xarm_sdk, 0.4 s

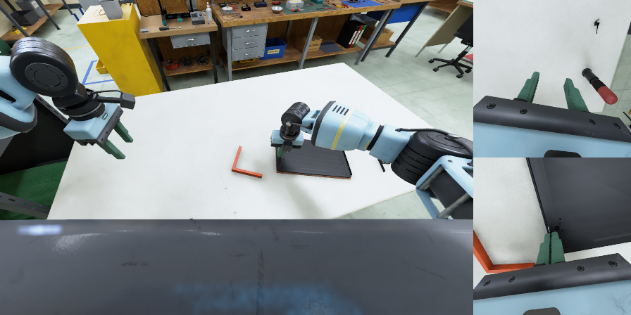R 542 -189 810, 0 0 -100, -11 -99 0, 1. L 418 309 1021, 0 -1 -100, -100 0 0, 47. Base. Head 0 56. Camera 153 0 1362, 56 0 -83, 0 -100 0
right.set_servo_cartesian([542.5, -188.9, 809.5, -180.0, 0.0, -6.1])
right.set_gripper_position(10)
left.set_servo_cartesian([418.5, 309.0, 1021.4, 179.9, -0.3, -90.3])
left.set_gripper_position(365)
base.move(0.0, 0.0, 0.0)
head.move(-0.1, 56.0)

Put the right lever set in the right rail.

right.set_servo_cartesian([542.5, -185.5, 803.7, -179.9, 0.0, -6.1])
right.set_gripper_position(0)
